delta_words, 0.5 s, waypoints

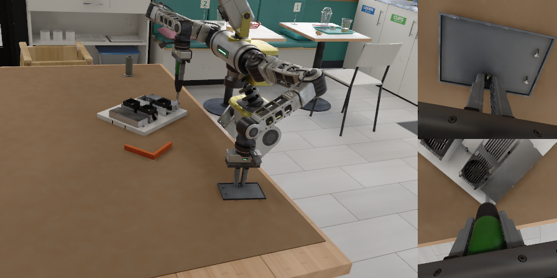R -63 631 1879, -1 100 -1, -39 0 92, 37. L 190 803 1314, 0 100 0, -99 0 -16, 11. Base. Camera 818, 5 44 90, 99 -11 0

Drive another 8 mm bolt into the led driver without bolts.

R right 1 down 1 away 1 tipaway 0 close 37 L close 1 B500500500
